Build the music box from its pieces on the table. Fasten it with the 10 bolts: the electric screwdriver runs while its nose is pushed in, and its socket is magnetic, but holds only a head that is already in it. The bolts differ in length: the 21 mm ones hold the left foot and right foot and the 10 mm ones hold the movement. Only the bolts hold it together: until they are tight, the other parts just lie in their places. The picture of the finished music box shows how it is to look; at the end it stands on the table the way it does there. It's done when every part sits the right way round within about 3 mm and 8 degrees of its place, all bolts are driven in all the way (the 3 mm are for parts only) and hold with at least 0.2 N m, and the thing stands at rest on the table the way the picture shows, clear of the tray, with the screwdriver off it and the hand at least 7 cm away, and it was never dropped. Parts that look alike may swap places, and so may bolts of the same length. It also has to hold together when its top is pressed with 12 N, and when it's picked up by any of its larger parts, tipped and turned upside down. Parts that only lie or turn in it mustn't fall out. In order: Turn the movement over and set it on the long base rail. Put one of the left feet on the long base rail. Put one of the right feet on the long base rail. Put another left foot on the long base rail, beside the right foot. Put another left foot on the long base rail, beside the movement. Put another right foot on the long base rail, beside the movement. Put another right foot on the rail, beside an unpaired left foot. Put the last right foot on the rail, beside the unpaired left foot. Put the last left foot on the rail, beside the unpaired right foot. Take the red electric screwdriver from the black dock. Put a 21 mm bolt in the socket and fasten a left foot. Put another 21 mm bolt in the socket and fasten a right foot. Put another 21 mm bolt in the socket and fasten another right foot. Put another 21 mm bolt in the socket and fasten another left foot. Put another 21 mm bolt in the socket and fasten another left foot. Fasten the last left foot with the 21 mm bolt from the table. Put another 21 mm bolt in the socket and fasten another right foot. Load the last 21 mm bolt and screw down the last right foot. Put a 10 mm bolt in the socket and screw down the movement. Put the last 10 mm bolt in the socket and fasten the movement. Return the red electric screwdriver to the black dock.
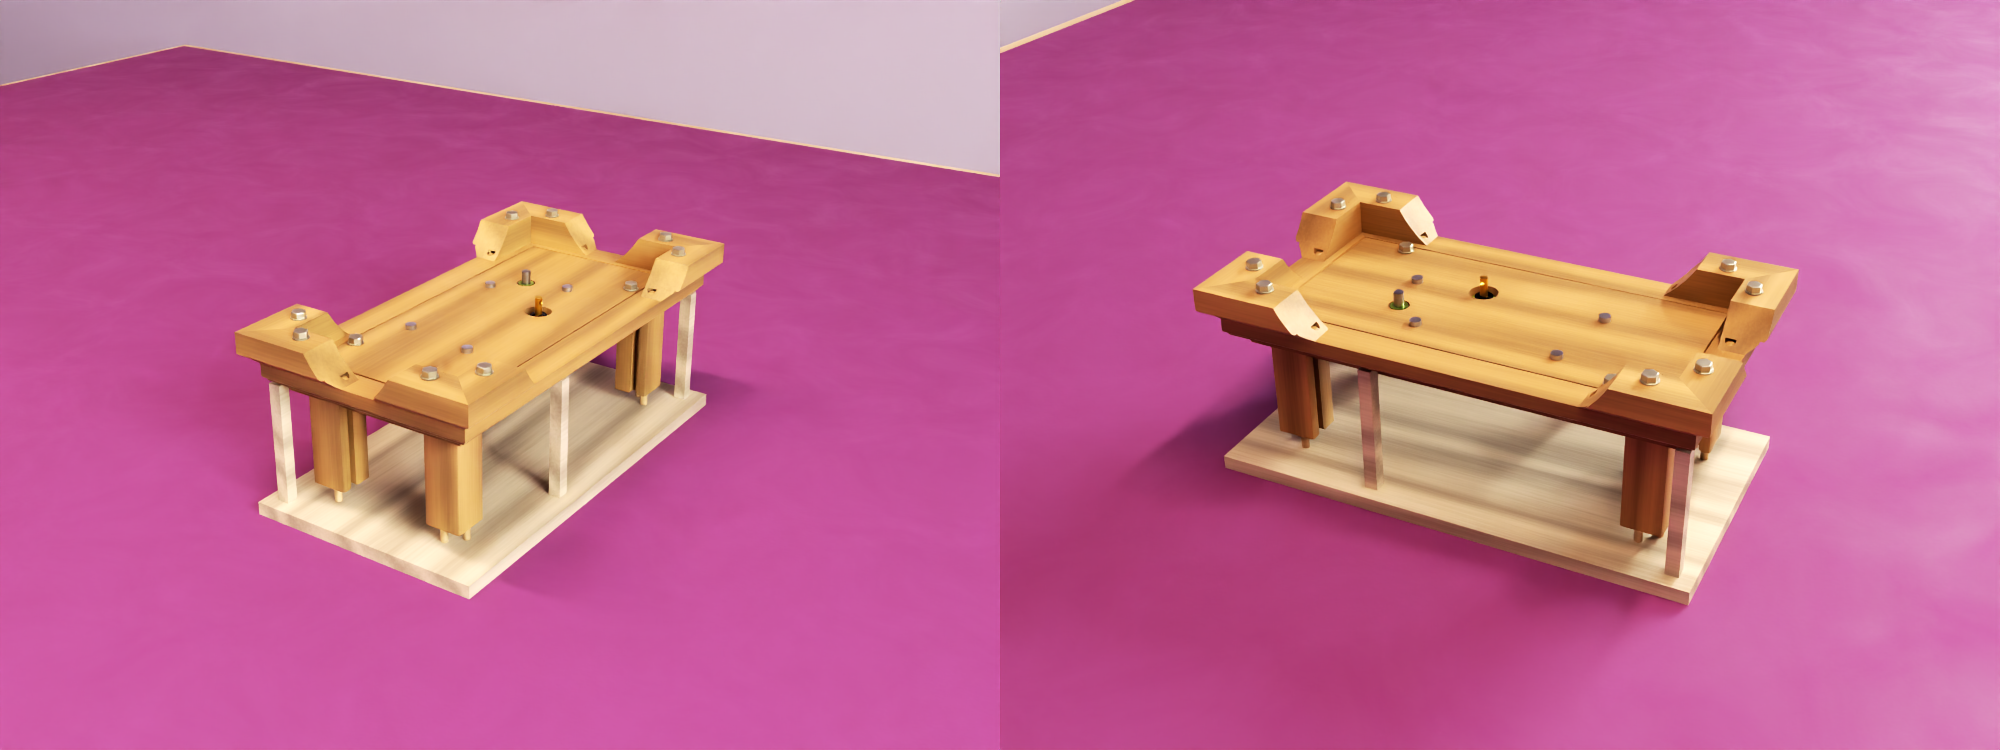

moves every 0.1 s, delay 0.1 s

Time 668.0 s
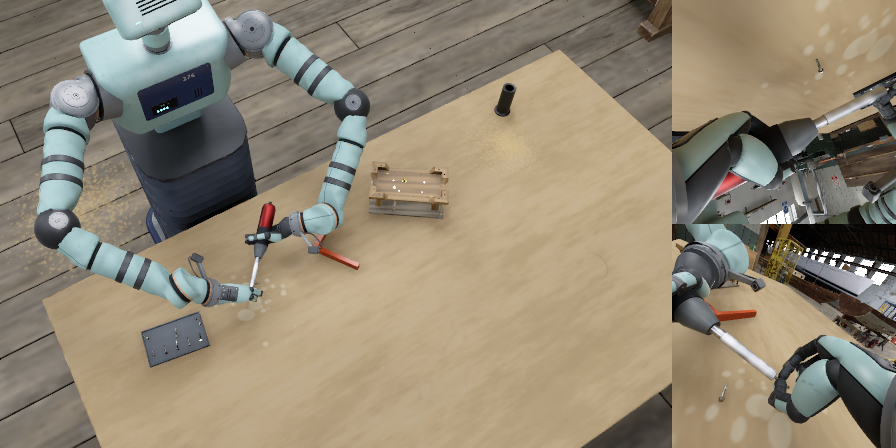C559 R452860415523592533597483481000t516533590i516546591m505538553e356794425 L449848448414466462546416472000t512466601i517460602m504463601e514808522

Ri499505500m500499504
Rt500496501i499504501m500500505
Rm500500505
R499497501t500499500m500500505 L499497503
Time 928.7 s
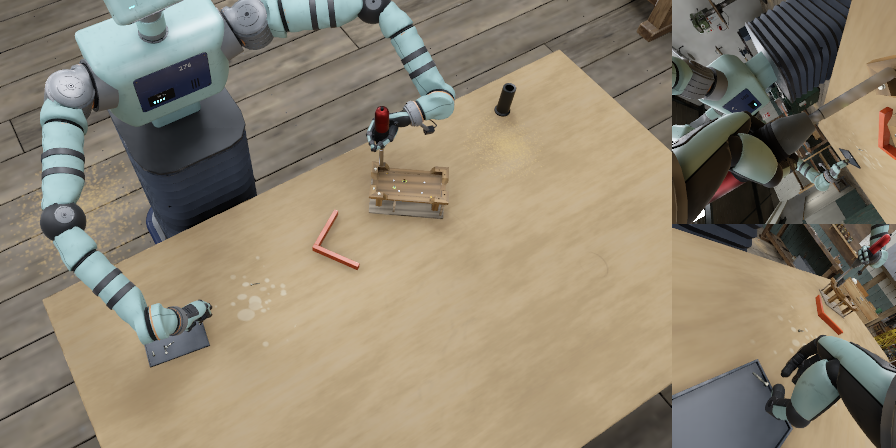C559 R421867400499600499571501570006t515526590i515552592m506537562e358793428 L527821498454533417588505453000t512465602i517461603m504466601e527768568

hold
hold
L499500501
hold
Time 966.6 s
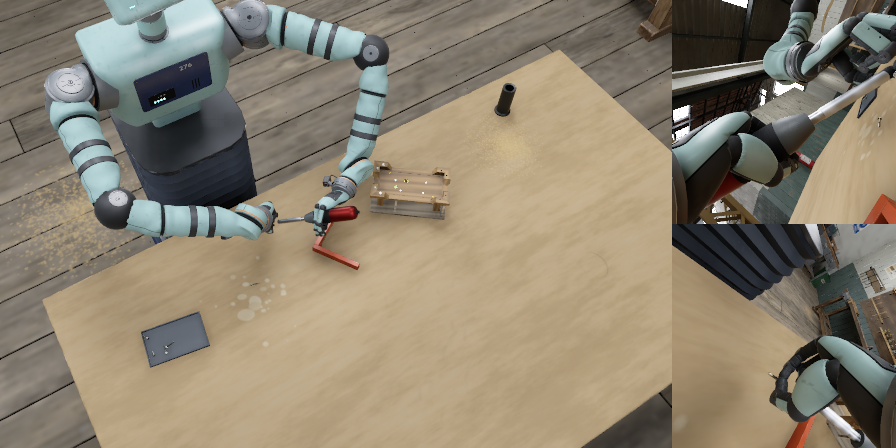C559 R463861464524597496509502600000t515535590i516546591m506538553e385792435 L495847451478559423546576546000t513465602i518460603m505466601e525787546

hold
hold
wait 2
Rt500505497
hold
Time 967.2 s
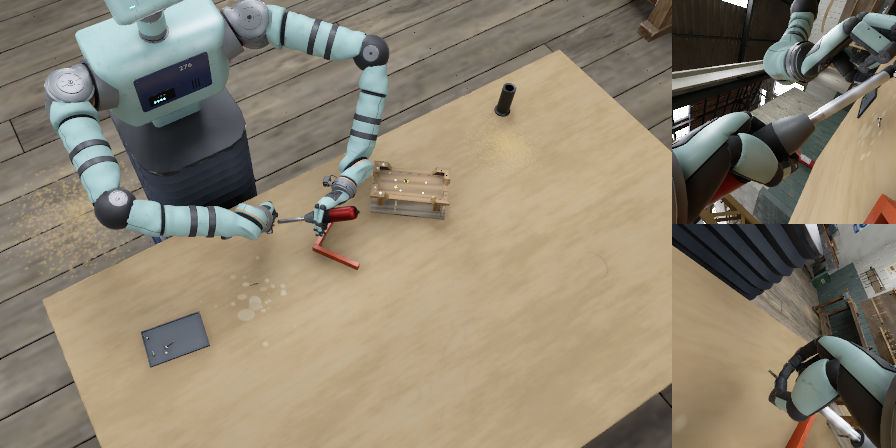C559 R463861464524597496509502600000t516535590i516546591m506538553e385792435 L495847451478559423546576546000t513465602i518460603m505466601e525787546

hold
hold
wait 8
R499497501501502499500
R501496501502507498500
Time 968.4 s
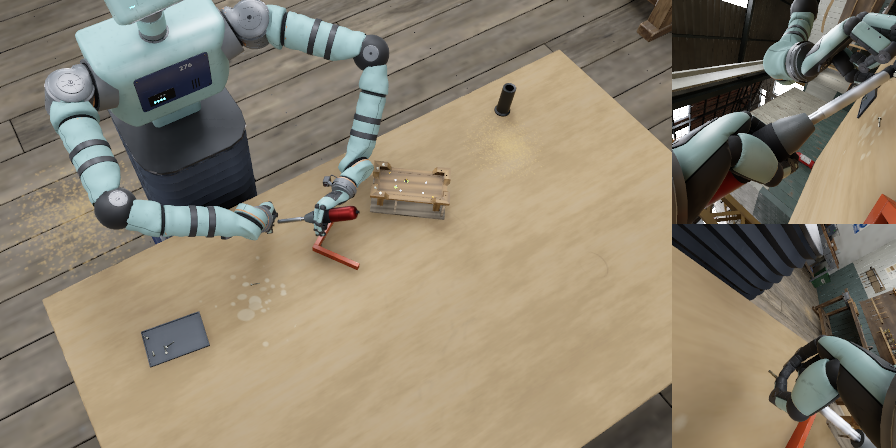C559 R463861464524597496509502600000t516535590i516546591m506538553e385792435 L495847451478559423546576546000t513465602i518460603m505466601e525787546

R501495502503510497500
R501494503503510497500
R501494502502508497500
R500495501
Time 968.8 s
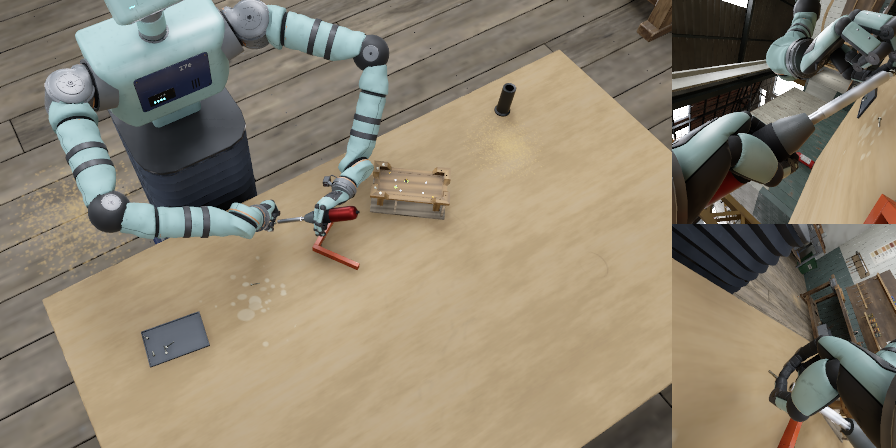C559 R464859465527596496523497597000t516535590i516546591m506538553e382793434 L495847451478559423546576546000t513465602i518460603m505466601e525787546

R499497501501501500500
hold
hold
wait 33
R498498501500499499500
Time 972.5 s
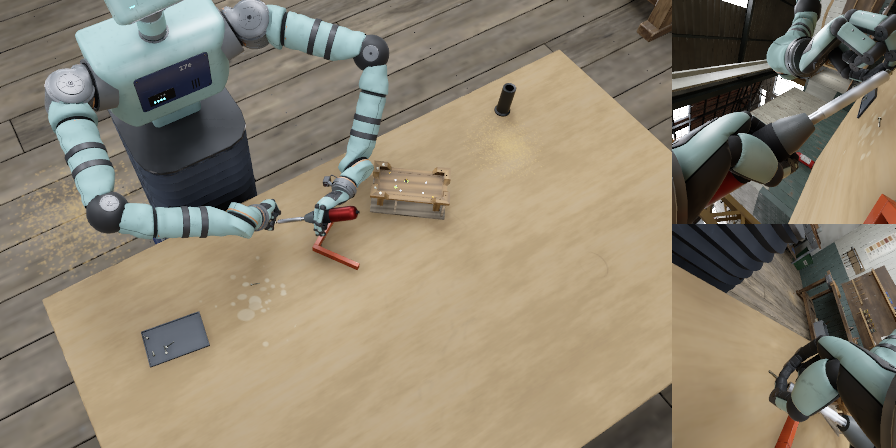C559 R465859465527596497525496597000t516535590i516546591m506538553e381793434 L495847451478559423546576546000t513465602i518460603m505466601e525787546

R498499501499496497500
R497500501499493495500
R497500501500492494500
R498499501500493494500
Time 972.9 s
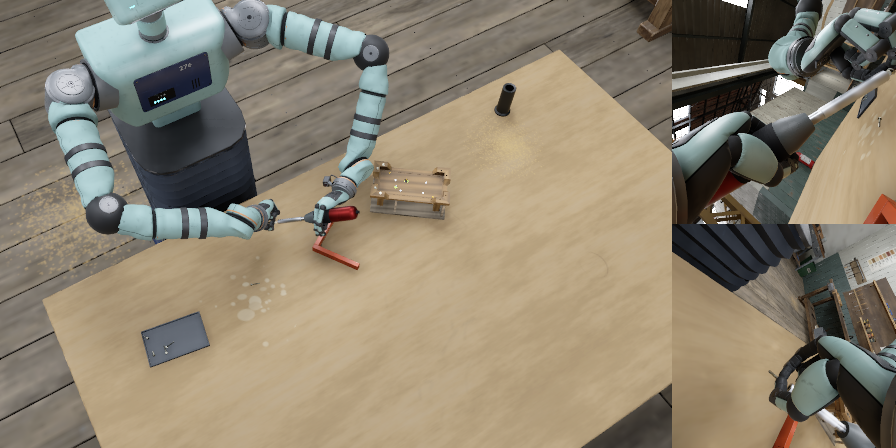C559 R464859465533595498517496598000t516535590i516546591m506538553e380794434 L495847451478559423546576546000t513465602i518460603m505466601e525787546

R498499501500495496500
hold
hold
R499498501
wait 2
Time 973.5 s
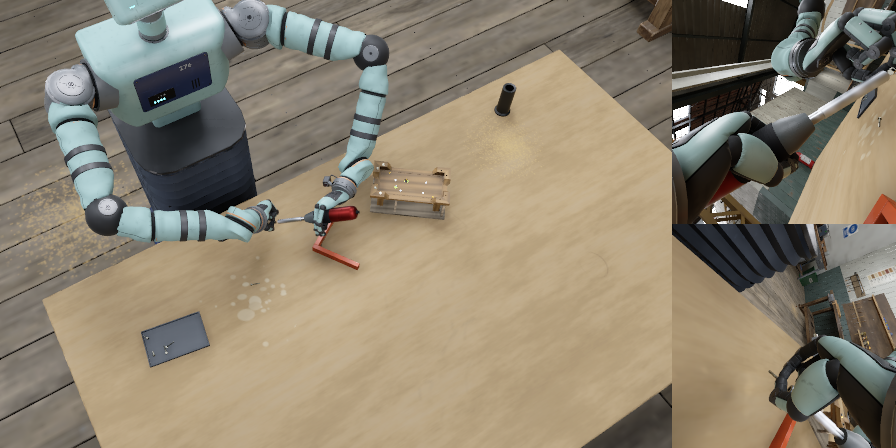C559 R464859465537593500511495599000t516535590i516546591m506538553e380796434 L495847451478559423546576546000t513465602i518460603m505466601e525787546

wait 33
R499498501499501500500
R499498501497501500500
R499498501497501500500
R501497501
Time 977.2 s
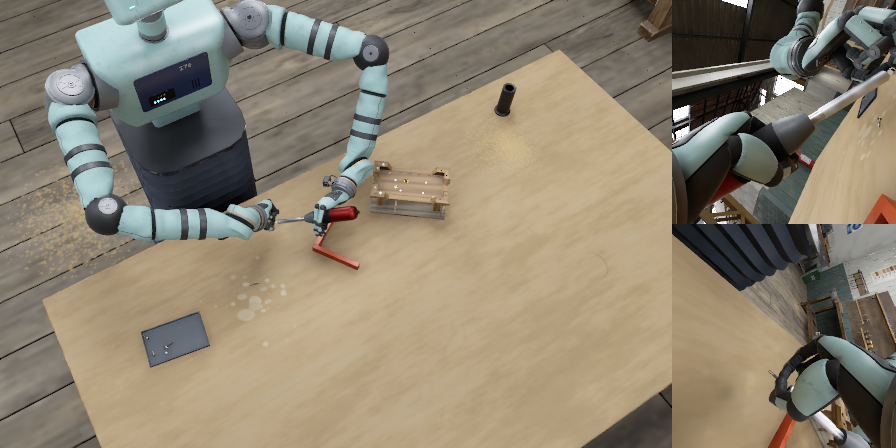C559 R465859465537593497512498599000t516535590i516546591m506538553e380795434 L495847451478559423546576546000t513465602i518460603m505466601e525787546

R501497501
R501497501
R501497500
R501497500
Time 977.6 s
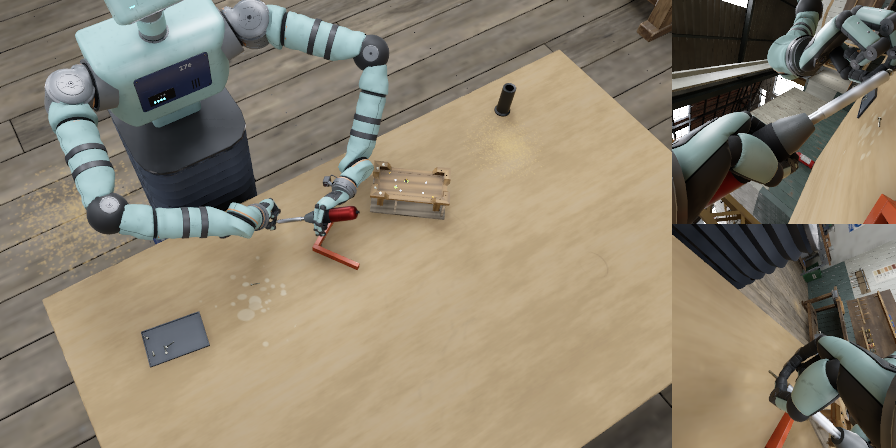C559 R466859465537593497513498599000t516535590i516546591m506538553e381795434 L495847451478559423546576546000t513465602i518460603m505466601e525787546

R501497500
hold
R500498501
hold
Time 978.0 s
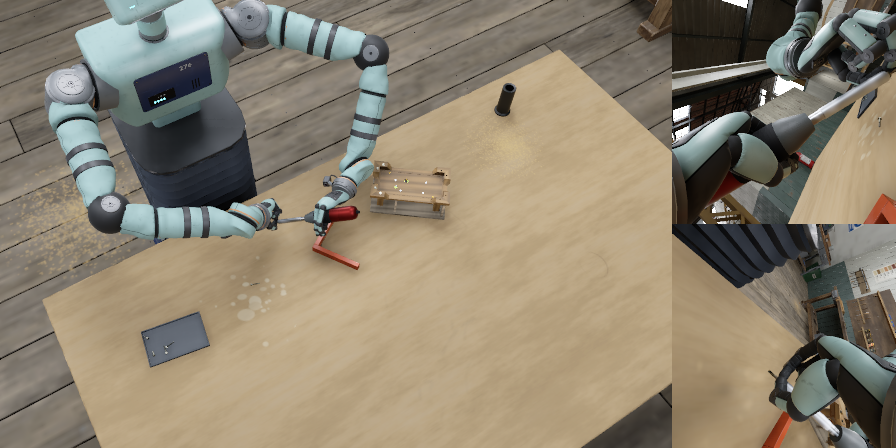C559 R467858465537593497513498599000t516535590i516546591m506538553e381795434 L495847451478559423546576546000t513466602i518460603m505466601e525787546

hold
R499499500
hold
R498498501
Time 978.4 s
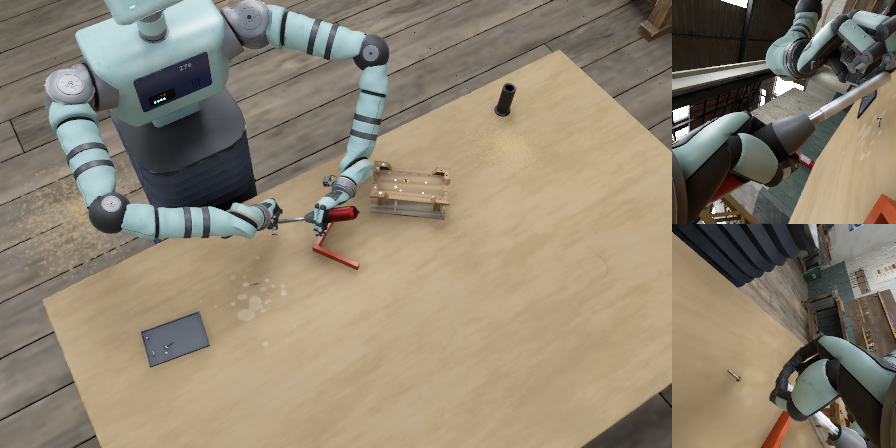C559 R467859465537593497513498599000t516536589i516545590m506538553e382795434 L495847451478559423546576546000t513466602i518460603m505466601e525787546

hold
hold
hold
hold
hold
hold
hold
hold
hold
hold
hold
hold
hold
hold
hold
hold
hold
hold
Li497521486
hold
hold
Li497520487
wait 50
Rt499502499i500497499m500499501
Rt499497500i499502500m500499505
Rt499492502i499506501m499499508
Rt499491502i499507501m499500506
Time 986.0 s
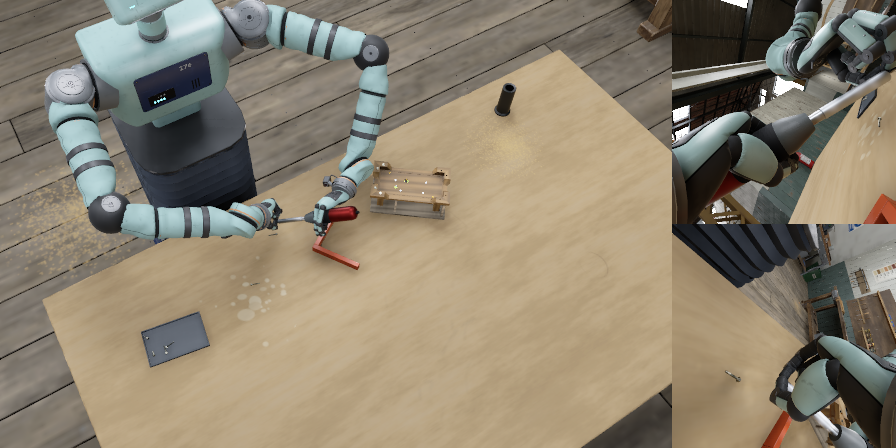C559 R467858465537593497513498599000t515535589i516546591m506537554e382795434 L495847451478559423546576546000t513466602i518461603m505466601e525787546

Rt499492502
Rt500496500m500500502
Rm500500502
hold
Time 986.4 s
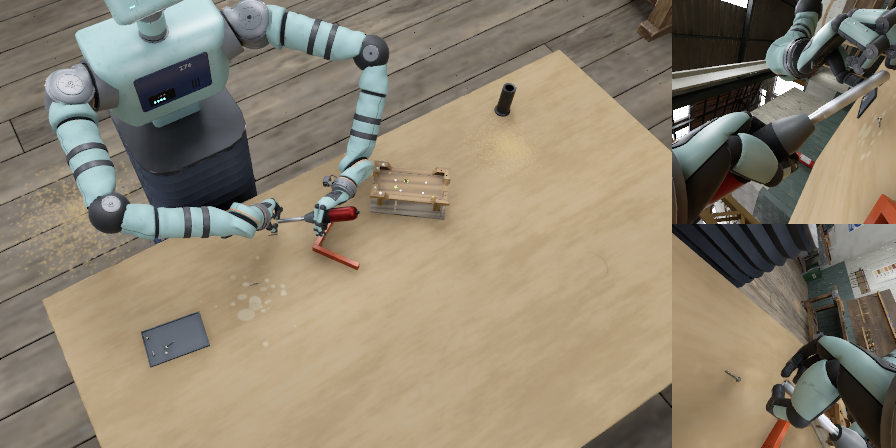C559 R467858465537593497513498599006t515526591i515552592m505537561e382795434 L495847451478559423546576546000t513466602i518461603m505466601e525787546

Rm500500501 Li497520488
Rm500500501
hold
Li497520487
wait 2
R498499501 L499497502
R492501502 L504495510
R487504502500499501500 L510494520
R490505502499495505500 L515492531
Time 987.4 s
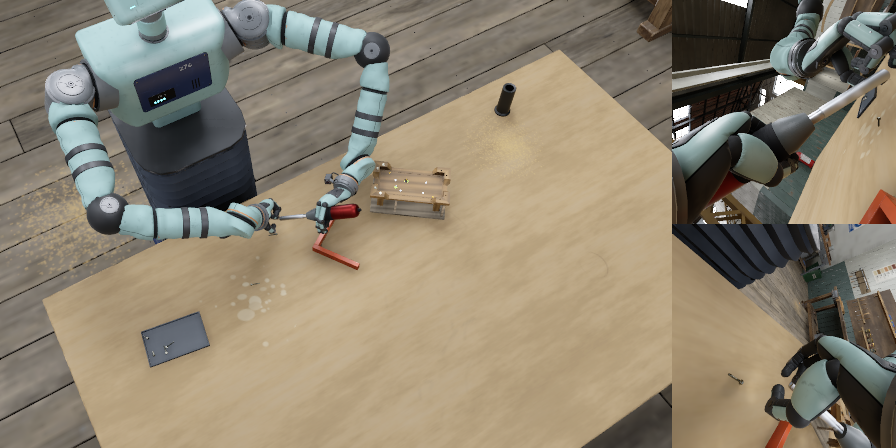C559 R465859465536593497513498599006t515526590i515553592m505537562e381795434 L497846454479560423546576546000t513466602i518461603m505466601e526786548

R496504502499492509500 L520491539
R501503501499490511500 L523491542
R503502501498489512500 L522491540
R504503501498489512500 L516492532
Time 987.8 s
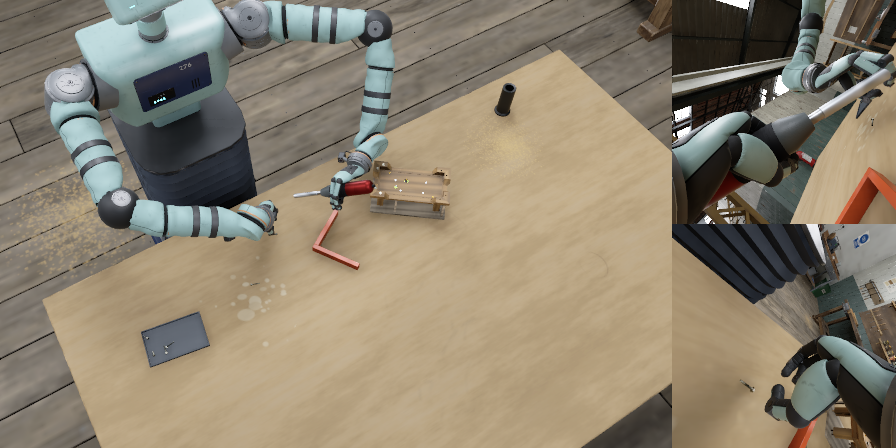C559 R464862466523597500500500600006t515526590i515553592m505537562e387794436 L506843470479560422546576546000t513466602i518461603m505466601e528781561

R504503500498489512500 L510494521e499492510
R504504499498489512500 L504496511
R503505500498490511500
R502508502498494507500
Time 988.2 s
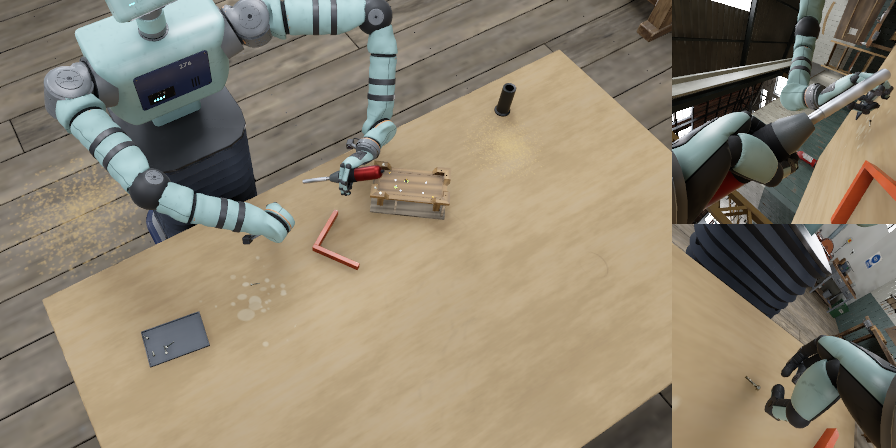C559 R466865465505600500483501598006t515526590i515553592m505537562e402792448 L511842478479559422546576546000t513466602i518461603m505466601e527777567

R500508502499497503500e513510515
R498505501499499501500
hold
hold
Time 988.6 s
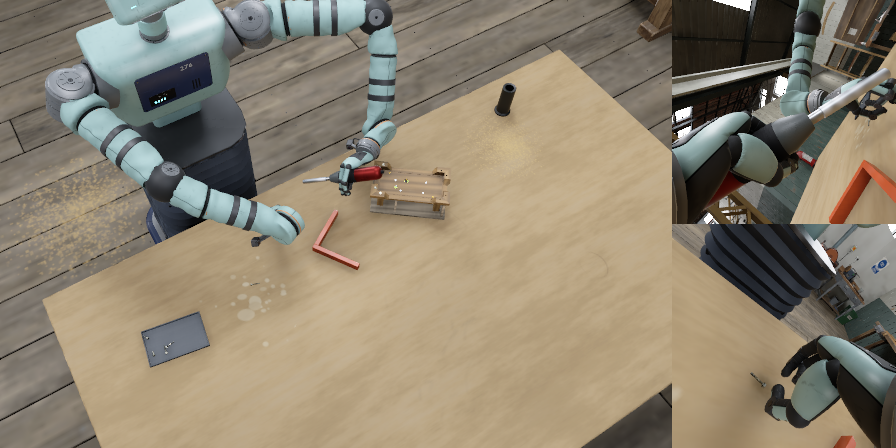C559 R466868466500600499478501598006t515526590i515553592m505537562e408796455 L511842478479560423546576546000t513466602i518461603m505466601e527777568

hold
hold
hold
hold
hold
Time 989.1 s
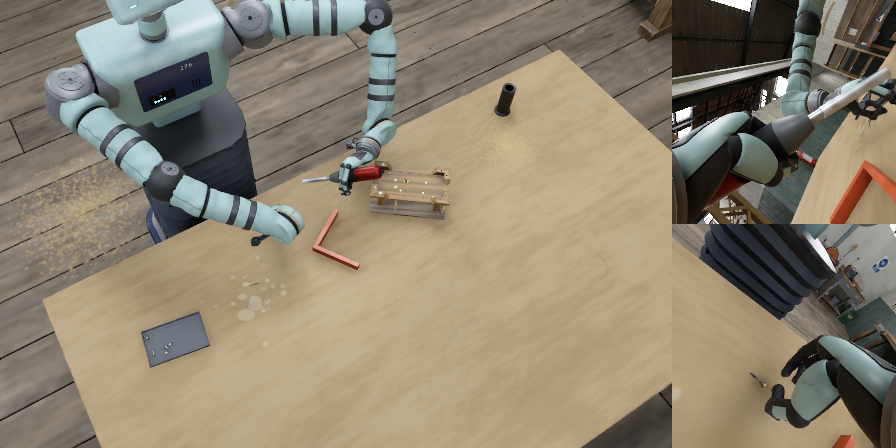C559 R466868466500600499478501598006t515526590i515553592m505537562e408795455 L511842478478559423546576546000t513466602i518461603m505466601e527777568

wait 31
Lt494480490
hold
hold
R496501500
R492507500500501500500 Li497519488
R490511500
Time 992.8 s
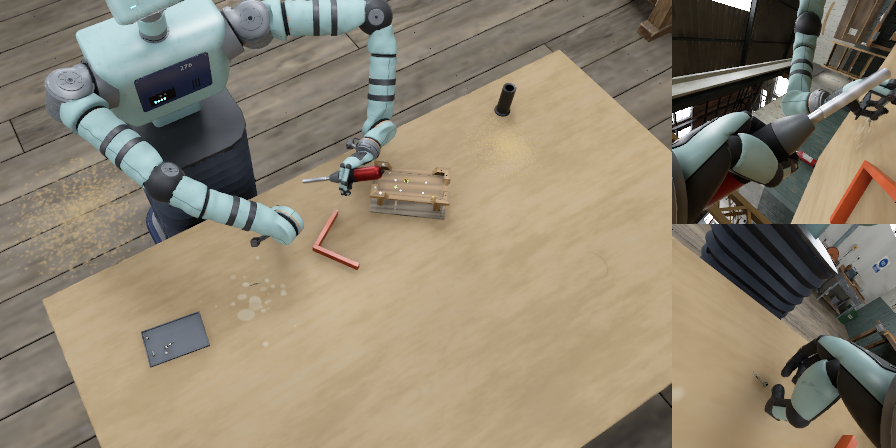C559 R466869466500600499479501598006t515526590i515553592m505537562e408796455 L511842478478559423546576546000t513466602i518461603m505466600e527777568

R491511500500501500500
R494509500
R496507501
R497505502 L499497501
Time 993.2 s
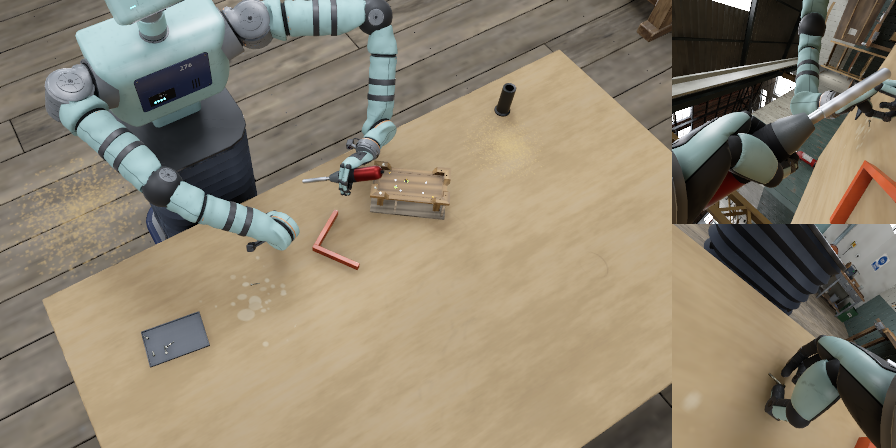C559 R463874465500600499480501598006t515526590i515553592m505537562e406799454 L510842478478559423546576546000t513466602i518461603m505466600e527777568

R498502501
hold
Rt500501500
Rt500503499i500497499m500500499
R498501500t501505498i501495498m500500497
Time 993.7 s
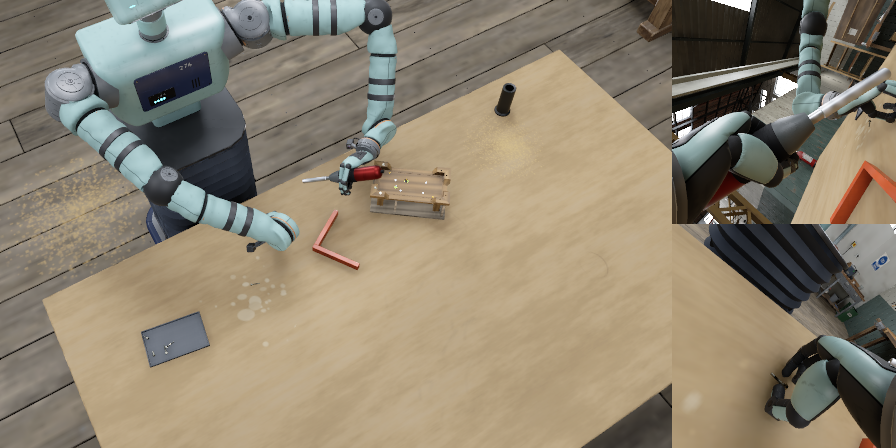C559 R463875465500600499480501598006t515526590i515552591m505537562e406800455 L510842478478559423546576546000t513466602i518461603m505466600e527777568

hold
R498501500t500504499m500500497
Ri500498500m500500497
Rt500502500i500498501
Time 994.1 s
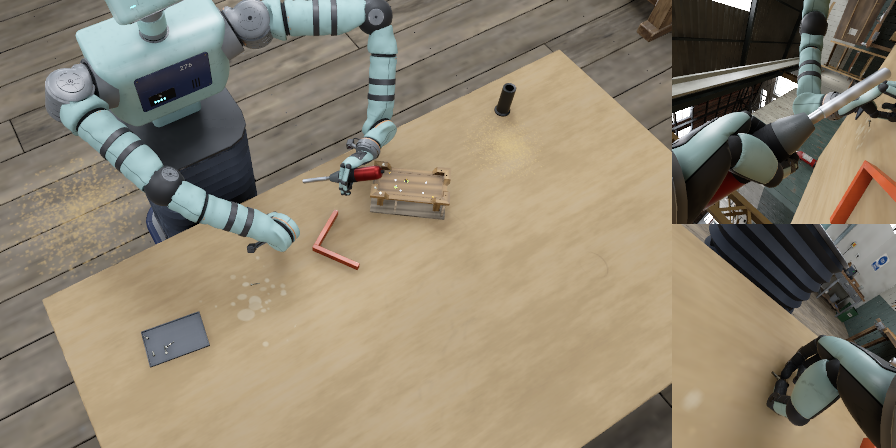C559 R463875465500600499480501598000t515531588i516548588m505537559e407800455 L511842478478559423546576546000t513466602i518461603m505466600e527777568

Rt500502500i500498501m500500497
Rt500502500i500498501
Rt500502500i500497501m500500498
Ri500498501m500500498
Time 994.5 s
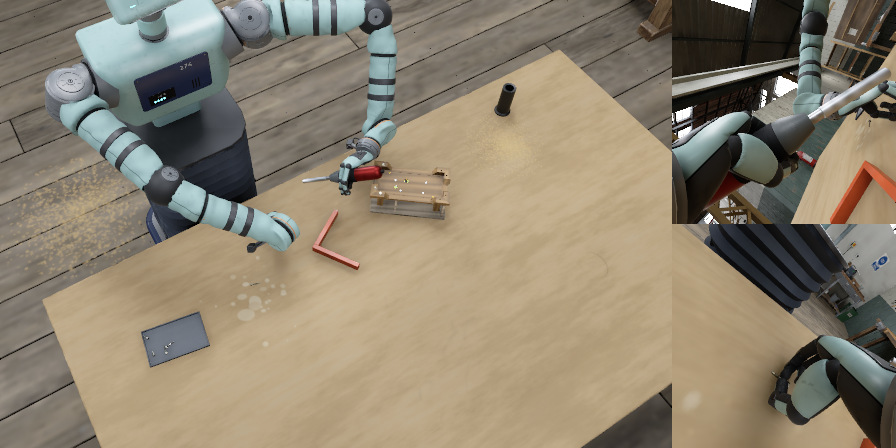C559 R463875466500600499480501598000t515533588i516546589m505537555e407800455 L511842478478559422546576546000t513466602i518461603m505466600e527777568

Rt500500501i500500502m500501499
Rt500501501i500499501m500501500
Rm500500501
R497499500t500501500m500500502
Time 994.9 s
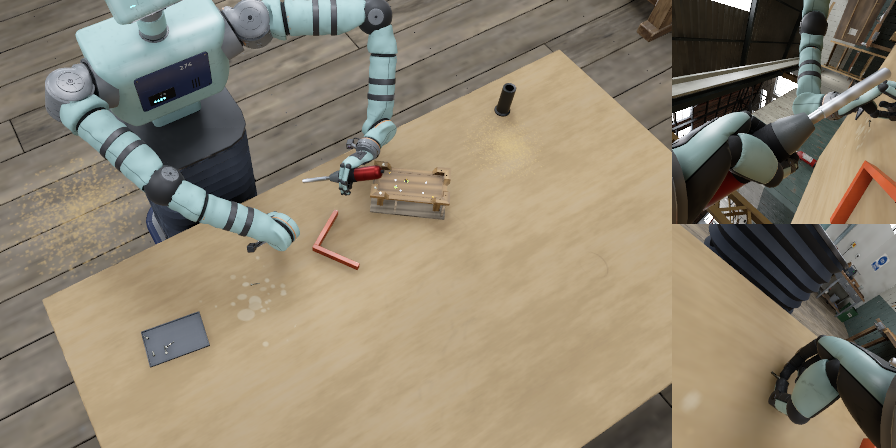C559 R463875466500600499480501598000t515533589i516546589m505537554e407800455 L511842478478559422546576546000t513466602i518461603m505466600e527777568

R497497500
R498495500i500498500
R498492500t500502500
R497489501i500498499
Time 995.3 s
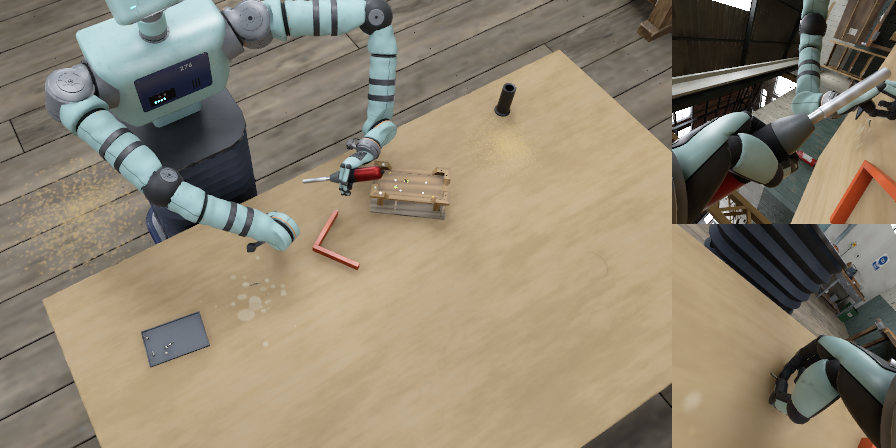C559 R463874465500600499480501598000t515533589i516545590m505537556e406799454 L511842478478559423546576546000t513466602i518461603m505466600e527777568

R497488501t500503499i500497499
R498489500t500504498i501496498m500500499
R498490500i501495498m500500498
R498492501t500505498
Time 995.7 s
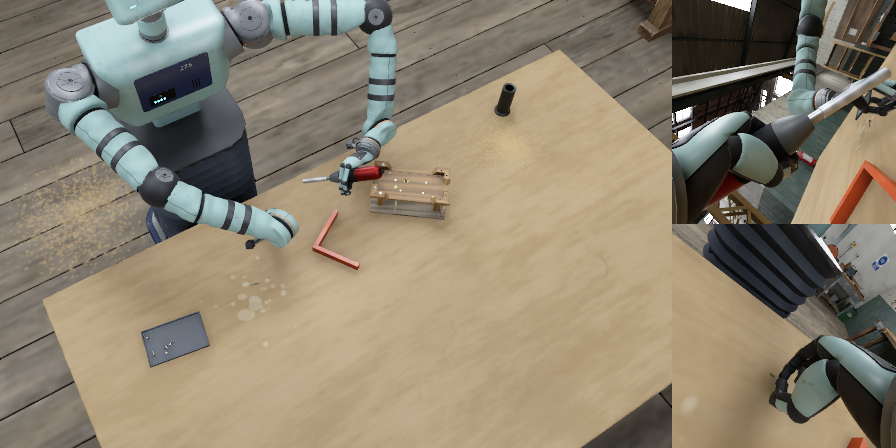C559 R463870465500600499480501598000t515534589i516545591m505537555e405796452 L511842478478559422546576546000t513466602i518461603m505466600e527777568

Rm500500498
Ri501495497
hold
hold
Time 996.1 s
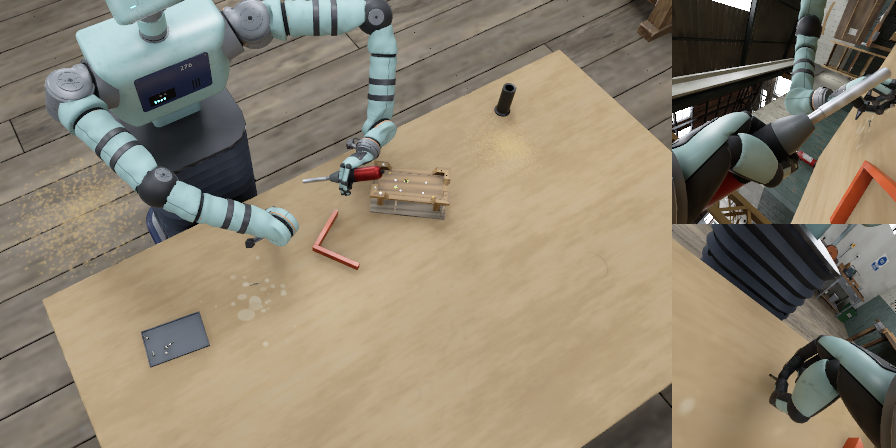C559 R463869465500600499480501598000t515534590i516545591m505537553e405795451 L511842478478559423546576546000t513466602i518461603m505466600e527777568

hold
Rm500501500
hold
Rt501505498
R499496502499501499500 L498496498
R501490504500503497500 L497493489500499499500
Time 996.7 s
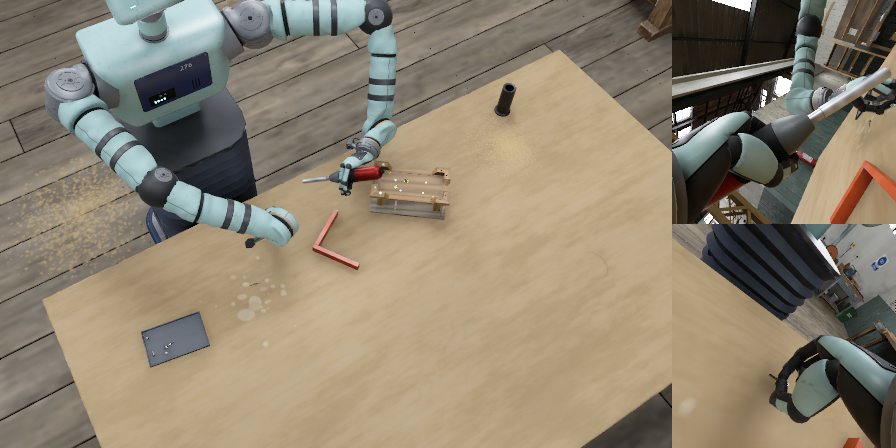C559 R463869465500600499480501598000t515534590i516545591m505538553e405795451 L511842478478559423546576546000t513466602i518461603m505466600e527777568

R502484507500506495500 L497490478499497499500
R503478510500509492500 L496487468499496499500
R504474512501511490500 L495485464499495499500e500501478
R505474512502512489500 L495486469499496499500
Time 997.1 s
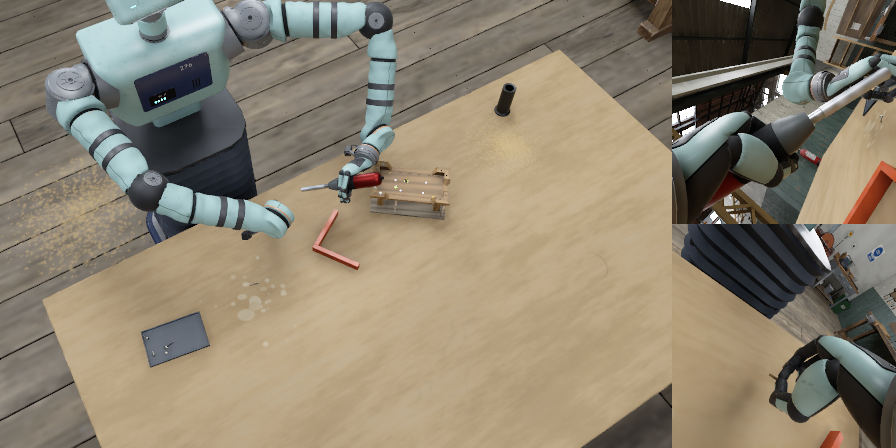C559 R465863468507600498489503599000t515534590i516545591m505538553e400791445 L510839469481558421545577546000t513466602i518461603m505466600e528778563

R507477510501512490500 L496489480499497499500
R510482507501509492500 L498493491
R511486504501506494500
R511489502
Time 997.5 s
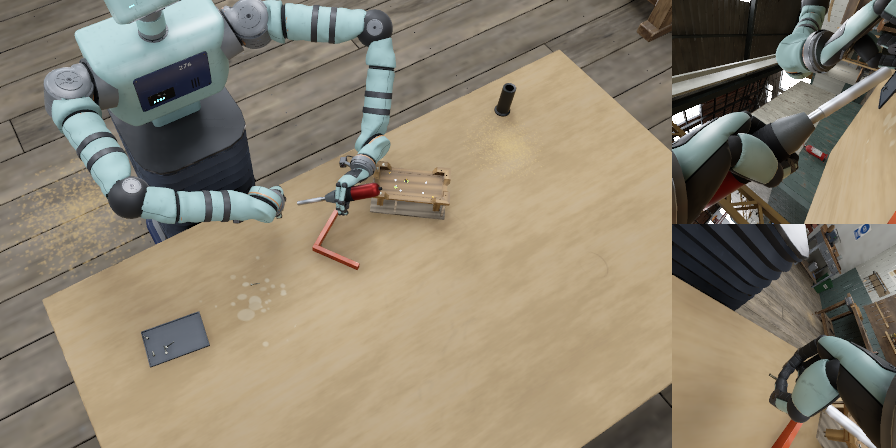C559 R469854472521598496506502600000t515534590i516545591m505538553e393788439 L509835459485557419543577547000t513466602i518461603m505466600e527778558

R511491500
R510492500500501499500
R507493500
R503496500500500499500
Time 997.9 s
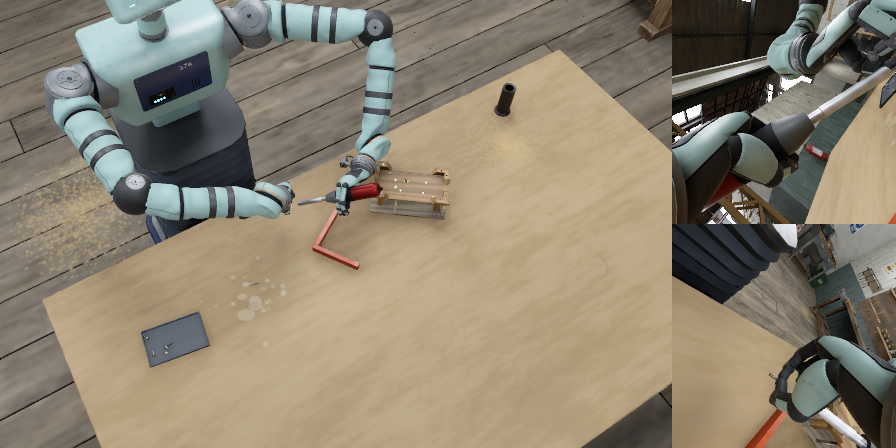C559 R475850472523597496509502600000t515534590i516545591m505538553e396787441 L509835459485557419543577547000t513466602i518461603m505466600e527778558

hold
hold
R498498500
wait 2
Rt501504498
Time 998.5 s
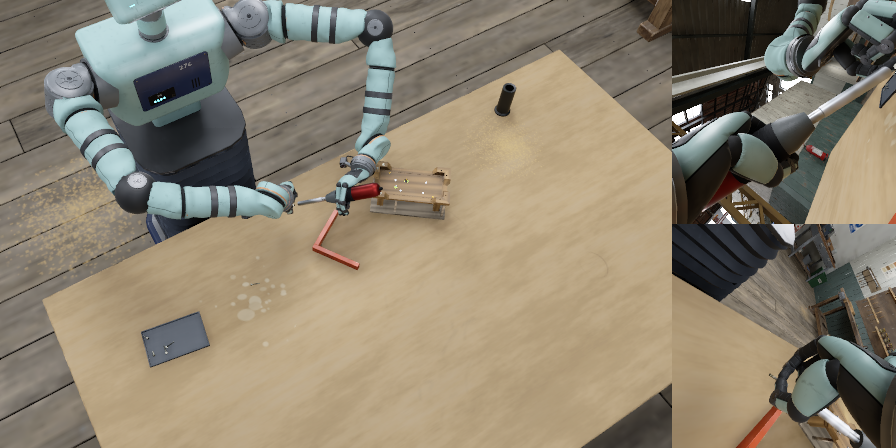C559 R476850472524597496509502600000t515534590i516545591m505538553e397786442 L509835459485557419543577547000t513466602i518461603m505466600e527778558

hold
hold
hold
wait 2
Ri501494496
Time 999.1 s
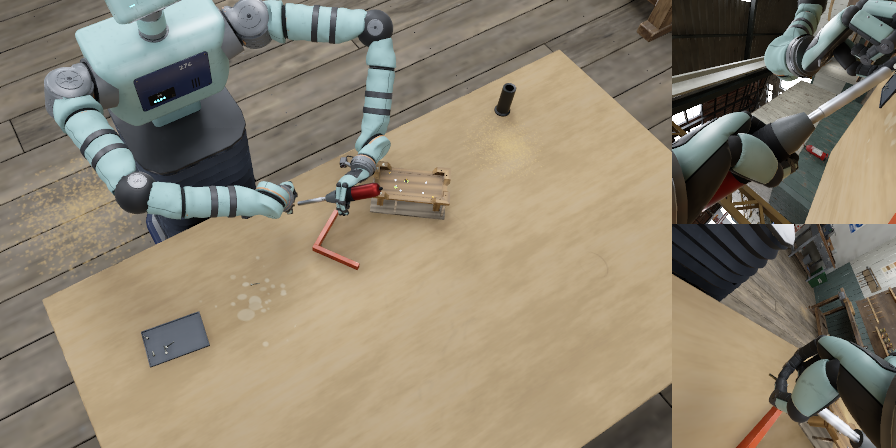C559 R476850472524597496509502600000t515534590i516545591m505538553e397786442 L509835459485557419543577547000t513466602i518461603m505466600e527778558

hold
hold
hold
hold
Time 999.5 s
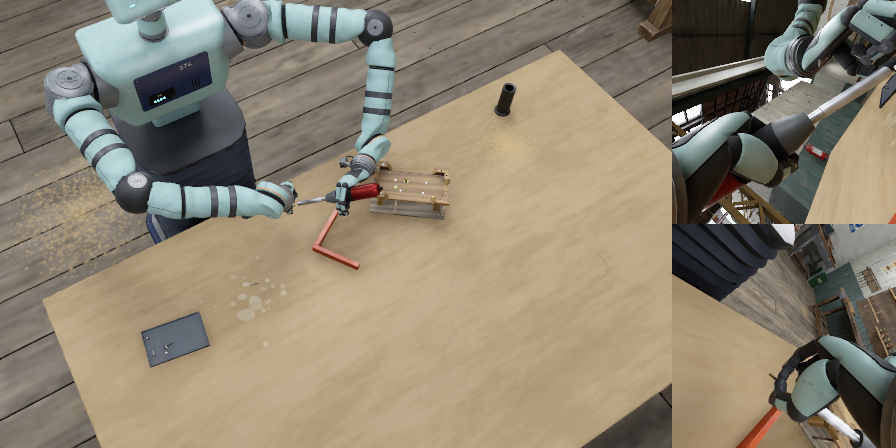C559 R476850472524597496509502600000t516534590i517544591m505538553e397786442 L509835459485557419543577547000t513466602i518461603m505466600e527778558

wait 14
Ri500495497
Rt501505497
hold
hold
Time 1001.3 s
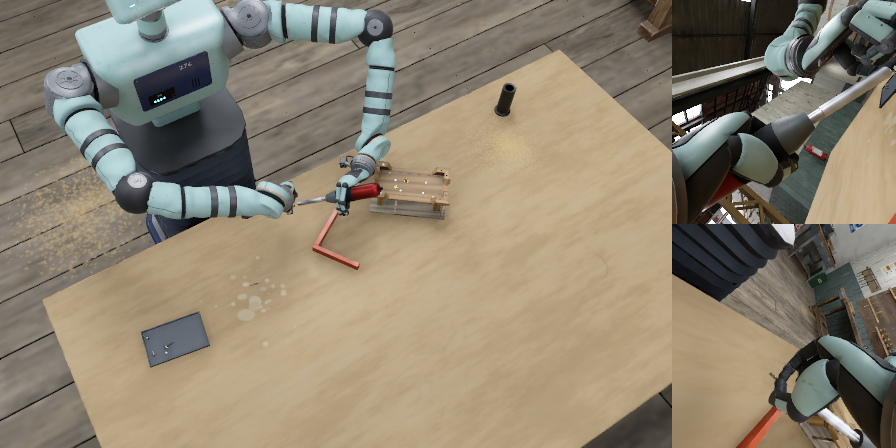C559 R476850472524597496509502600000t516534590i516544591m505538553e397786442 L509835459485557419543577547000t513466602i518461603m505466600e527778558

R498498501502499500500
R499498500505498501500
R499498500509497501500
R500497500511496500500
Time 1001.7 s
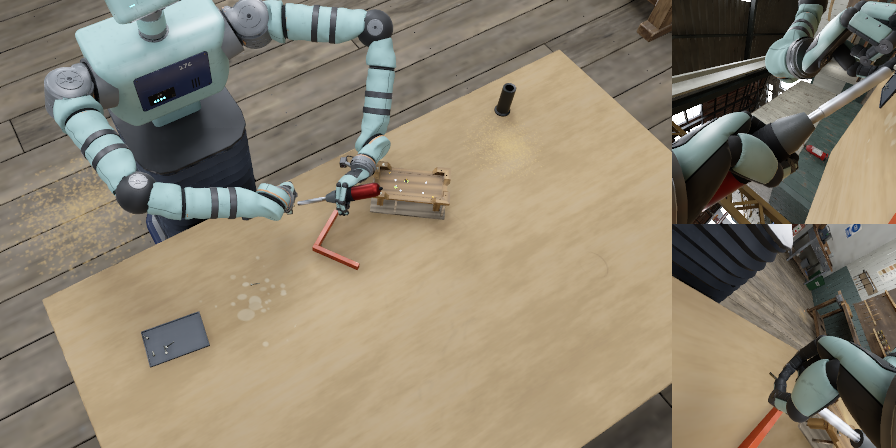C559 R476850472523597500507498600000t516534590i516544591m505538553e397788442 L509835459485557419543577547000t513466602i518461603m505466600e527778558

R500497500513495500500
R500498500514495501500t500505497
R500497500512495500500
R499498501509496500500
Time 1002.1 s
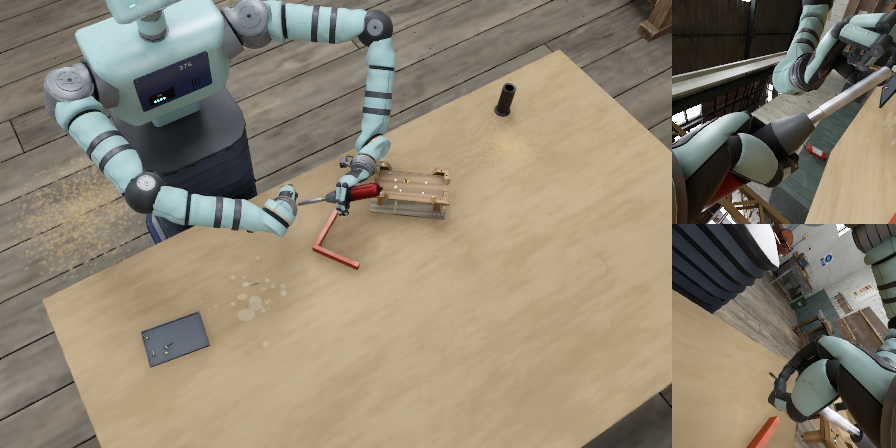C559 R477849472522595521501479598000t516534590i516544591m505538553e400793446 L509835459485557419543577547000t513466602i518461603m505466600e527778558

R499498501506498500500
hold
hold
hold
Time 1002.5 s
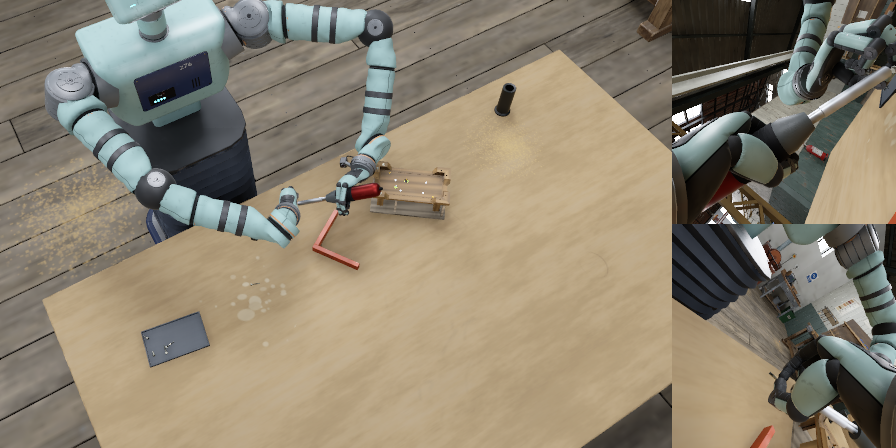C559 R478849472521593531497469595000t516534590i516544591m505538553e403795450 L509835459485557419543577547000t513466602i518461603m505466600e527778558

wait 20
Rt499505497
hold
hold
hold
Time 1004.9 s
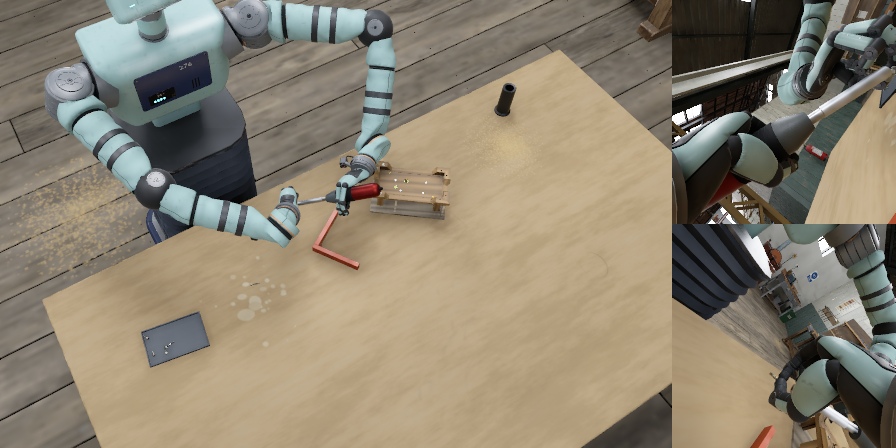C559 R478849472521593531497469595000t515534590i516544591m505538553e403795450 L509835459485557419543577547000t513466602i518461603m505466600e527778558

hold
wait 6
R497498502498498497500
R497497503496496494500
R498495502496495493500
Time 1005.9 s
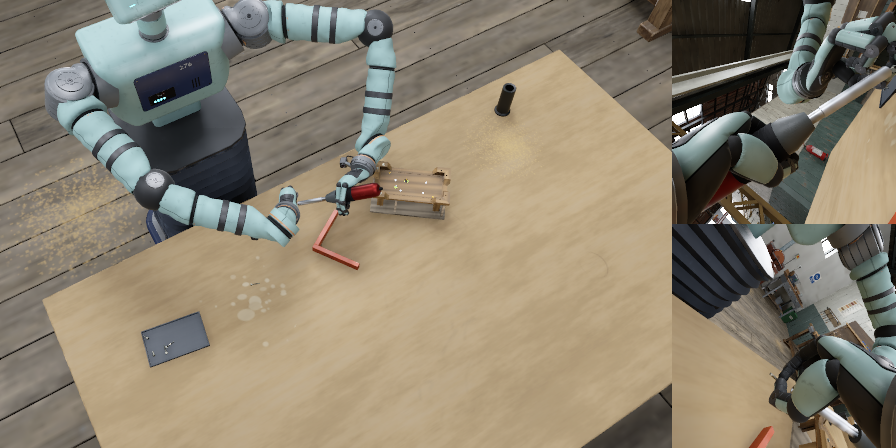C559 R477849472523593529494472596000t515534590i516544591m505538553e403795449 L509835459485557419543577547000t513466602i518461603m505466600e527778558

R498496502496495493500
R498497502498497495500
hold
hold
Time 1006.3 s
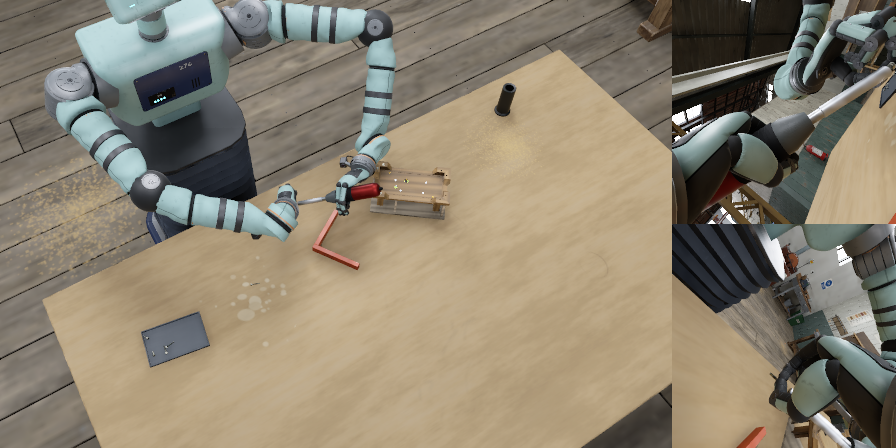C559 R478848473529592527486477596000t515534590i516544591m505538553e401794447 L509835459485557419543577547000t513466602i518461603m505466600e527778558

hold
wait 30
R500498500
R501498500
R501498501
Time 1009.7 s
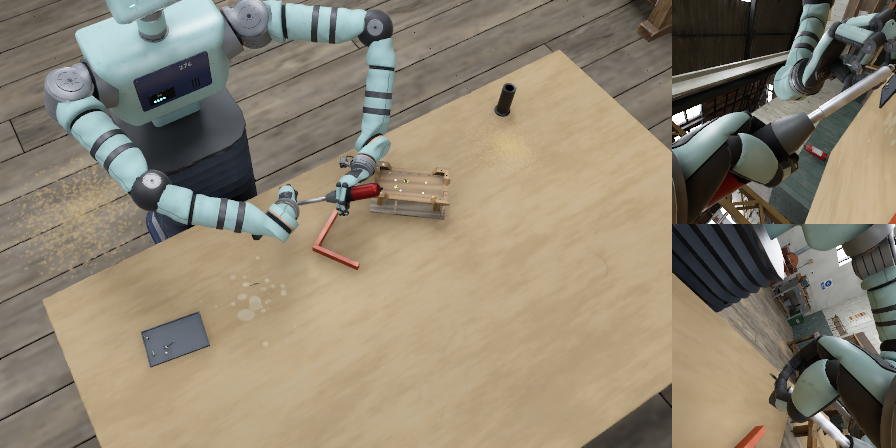C559 R478848472529592527486476596000t515534590i516544591m505538553e402794448 L509835459485557419543577547000t513466602i518461603m505466600e527778558

R500497501
R499497500
R499497500
hold
